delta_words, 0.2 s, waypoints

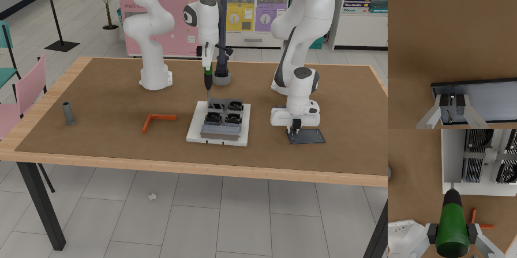R 46 703 1464, 0 100 0, -14 0 -99, 37. L 404 921 1244, 0 100 0, 100 0 -7, 10. Camera 939, -2 59 81, 100 3 0

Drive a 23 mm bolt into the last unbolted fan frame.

R down 3 tipaway 0 close 37 L left 1 up 1 near 3 cw 3
